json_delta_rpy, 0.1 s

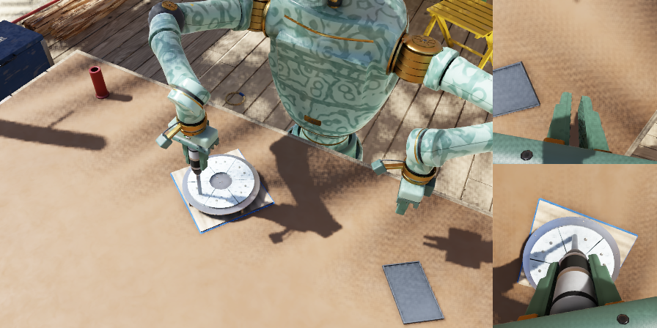R 597 -136 171, 1 -1 -100, 1 -100 1, 33. L 432 350 123, 0 1 -100, -99 -15 0, 10. Base. Camera 1157 340 976, -57 -34 -75, -51 86 0

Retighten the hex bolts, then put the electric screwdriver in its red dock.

{"right": {"grip": 0.21}}
